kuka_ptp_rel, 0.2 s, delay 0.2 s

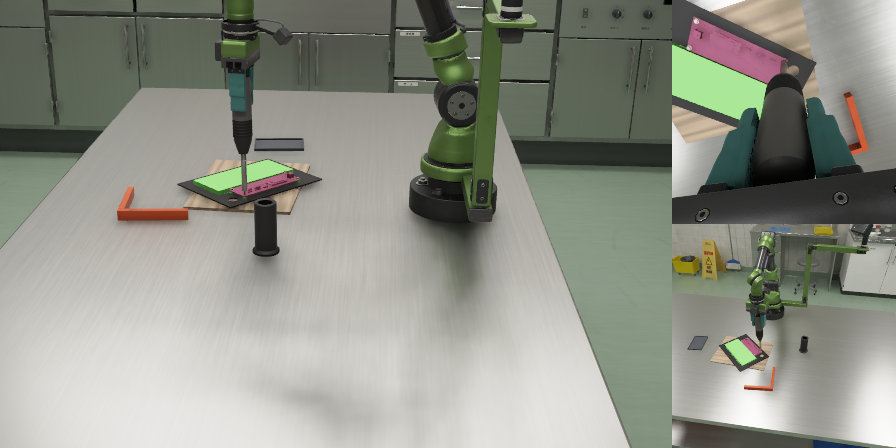R joints -4 15 -3 96 -22 82 -15, 408 10 207, 0 1 -100, 15 99 1, 37. Camera 156 1829 712, 4 -92 -38, -100 -4 1

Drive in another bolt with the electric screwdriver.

PTP_REL {A1 0.00, A2 0.13, A3 0.01, A4 0.15, A5 0.14, A6 -0.35, A7 0.13}
GRIP(28.3)
